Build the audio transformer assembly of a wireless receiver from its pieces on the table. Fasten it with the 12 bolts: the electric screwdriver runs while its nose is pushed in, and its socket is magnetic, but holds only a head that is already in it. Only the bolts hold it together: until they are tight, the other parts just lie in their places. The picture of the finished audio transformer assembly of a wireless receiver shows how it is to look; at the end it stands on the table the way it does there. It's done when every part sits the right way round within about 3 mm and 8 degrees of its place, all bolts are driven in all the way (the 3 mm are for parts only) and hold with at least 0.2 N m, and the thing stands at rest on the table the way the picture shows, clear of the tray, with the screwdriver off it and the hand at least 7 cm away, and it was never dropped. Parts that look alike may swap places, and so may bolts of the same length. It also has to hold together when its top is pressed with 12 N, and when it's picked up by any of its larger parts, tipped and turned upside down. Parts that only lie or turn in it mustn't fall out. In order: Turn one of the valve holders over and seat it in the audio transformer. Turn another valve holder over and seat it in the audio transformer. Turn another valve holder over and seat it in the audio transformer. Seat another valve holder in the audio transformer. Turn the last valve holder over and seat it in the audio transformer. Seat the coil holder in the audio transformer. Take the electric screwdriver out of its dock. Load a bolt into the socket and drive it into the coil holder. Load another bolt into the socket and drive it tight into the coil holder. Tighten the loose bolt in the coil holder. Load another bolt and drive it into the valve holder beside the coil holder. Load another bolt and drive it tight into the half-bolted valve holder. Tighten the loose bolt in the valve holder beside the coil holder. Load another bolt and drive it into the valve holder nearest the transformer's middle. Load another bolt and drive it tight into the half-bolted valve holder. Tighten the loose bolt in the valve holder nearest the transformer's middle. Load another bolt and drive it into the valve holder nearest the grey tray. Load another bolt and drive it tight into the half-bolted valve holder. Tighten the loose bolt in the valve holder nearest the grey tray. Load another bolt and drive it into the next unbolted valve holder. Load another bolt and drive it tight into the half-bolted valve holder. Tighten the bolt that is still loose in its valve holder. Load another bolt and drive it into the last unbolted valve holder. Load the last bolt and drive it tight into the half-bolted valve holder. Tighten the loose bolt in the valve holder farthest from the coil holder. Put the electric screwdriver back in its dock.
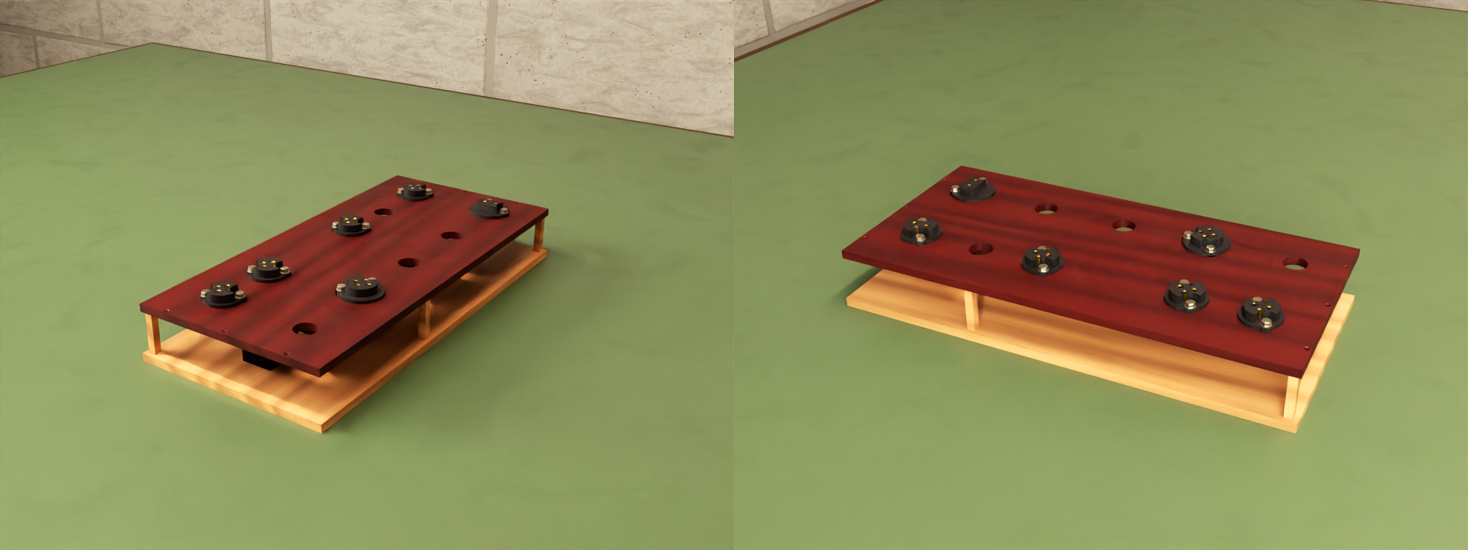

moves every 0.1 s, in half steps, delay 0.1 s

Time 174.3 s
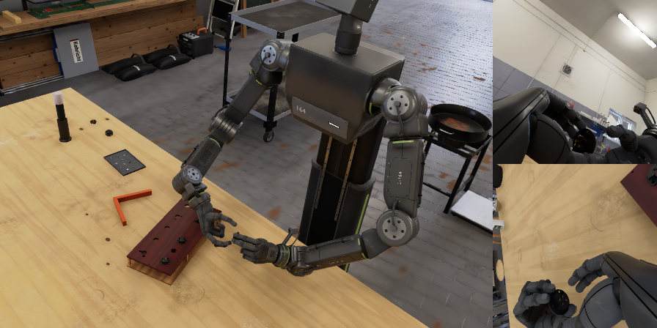C535 R504722484591503460475583450042t512512605i520567605m505567605r492534555l482533550e497696585 L509722478407499537528564572026t513488605i520448606m505449606r492465550l482466545e611692467

R515498490
R516498492
R515496494
R516498496
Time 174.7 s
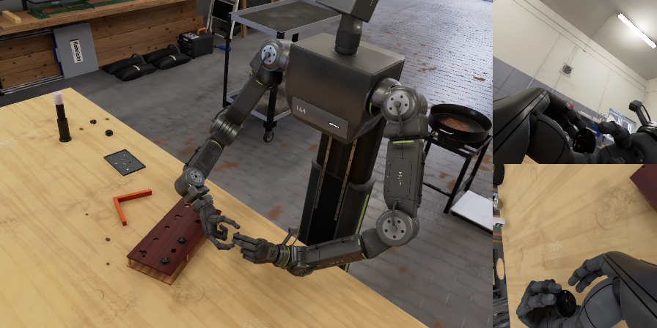C535 R507722482592503460476583449042t512512605i520567605m505567605r492534555l482533550e497696583 L510722478407499537528564572026t513488605i520448606m505449606r492465550l482466545e611692467

hold
hold
R503498501
hold
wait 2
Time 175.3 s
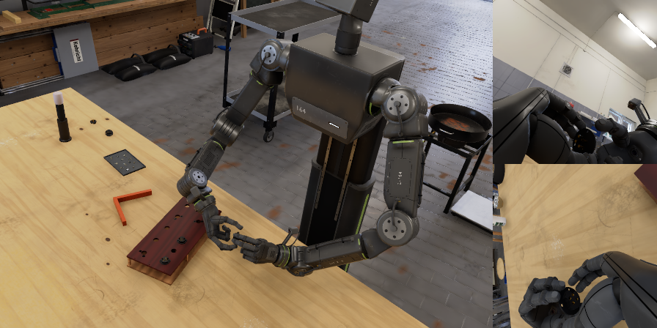C535 R508722481592503460476583449042t512512605i520567605m505567605r492534555l482533550e498697583 L510722478407499537528564572026t513488605i520448606m505449606r492465550l482466545e611692467

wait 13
R501498502499500503500
hold
R499500503499500503500
R498500501499500503500
hold
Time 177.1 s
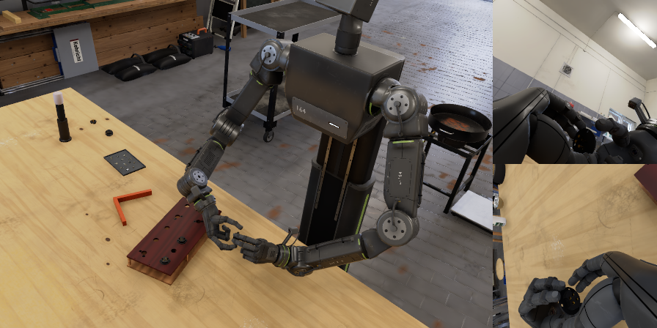C535 R508722481592504460475582449042t512512605i520567605m505567605r492534555l482533550e498696583 L510722478407499537528564572026t513488605i520448606m505449606r492465550l482466545e611692467

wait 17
Rt500502500i500498500m500498500
Rt500505500i500495500m500495500
Rt500505500m500495500
Rt500505500i500495500m500495500
